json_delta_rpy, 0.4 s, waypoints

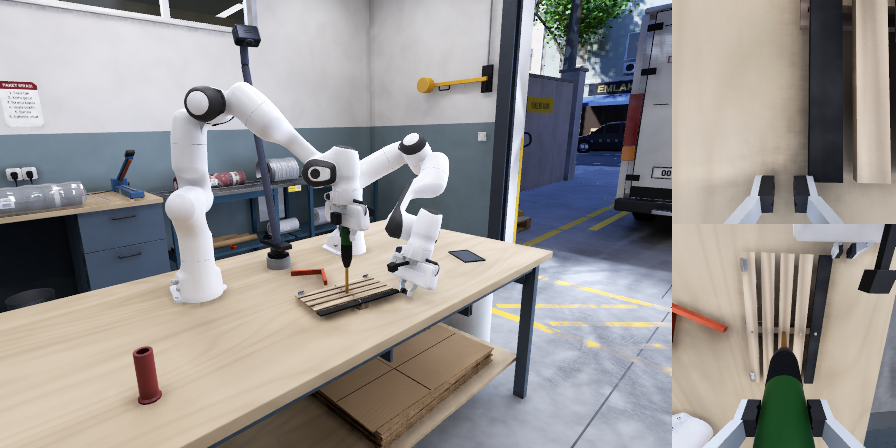R 446 -6 982, 0 -1 -100, 99 -12 0, 37. L 577 136 786, -6 -39 -92, -99 14 0, 15. Camera 1359 -818 1316, -74 63 -23, 65 76 -3

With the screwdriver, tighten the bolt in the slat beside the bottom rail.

{"right": {"position": {"x": -0.9, "y": -1.0, "z": -7.1}, "rotation": {"roll": 0.1, "pitch": 0.1, "yaw": -0.1}, "grip": 0.00}, "left": {"position": {"x": 0.0, "y": 0.2, "z": -0.1}}}
